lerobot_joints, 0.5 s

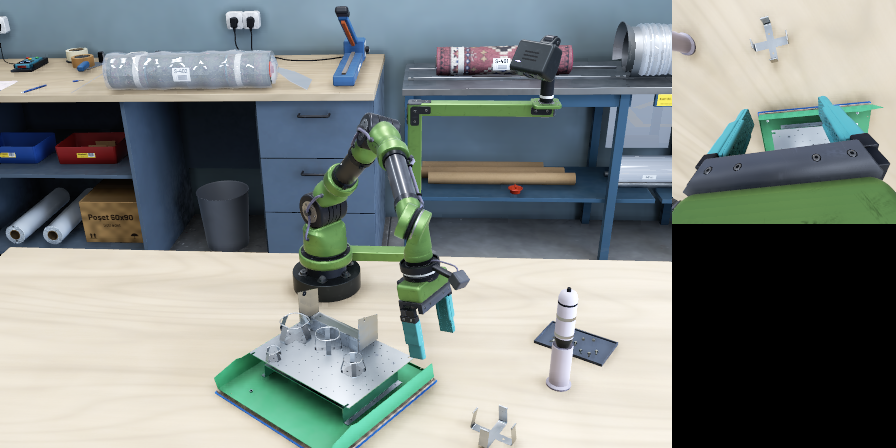R joints -48 38 -35 76 9 77 109, 467 260 169, 10 17 -98, 85 -52 0, 91. Camera 1553 246 907, -90 -13 -42, -12 99 -4
{"j1.pos": -48.4, "j2.pos": 37.7, "j3.pos": -35.1, "j4.pos": 75.5, "j5.pos": 8.7, "j6.pos": 77.4, "j7.pos": 109.1, "grip.pos": 97}

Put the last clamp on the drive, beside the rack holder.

{"j1.pos": -45.7, "j2.pos": 54.9, "j3.pos": -31.7, "j4.pos": 51.4, "j5.pos": 12.4, "j6.pos": 80.6, "j7.pos": 115.9, "grip.pos": 97}
